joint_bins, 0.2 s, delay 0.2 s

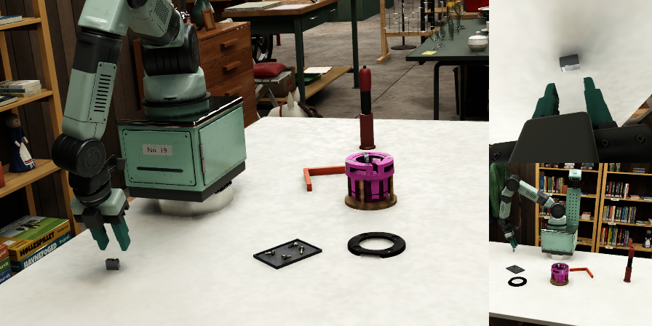R joints 71 55 -18 114 22 37 -24, 22 -371 55, -5 37 -93, -99 -15 0, 36. Camera 847 -1475 603, -41 86 -29, 91 40 -8

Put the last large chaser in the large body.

130 133 129 124 130 128 129 98
